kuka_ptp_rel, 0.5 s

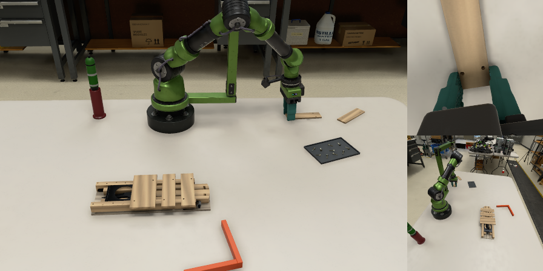R joints -55 46 48 107 -63 52 21, -16 433 14, -1 9 -100, 100 8 0, 35. Camera 1177 86 723, -83 2 -56, 3 100 0

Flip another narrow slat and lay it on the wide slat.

PTP_REL {A1 5.50, A2 -5.90, A3 5.25, A4 -2.62, A5 7.59, A6 18.49, A7 -9.36}
GRIP(27.1)
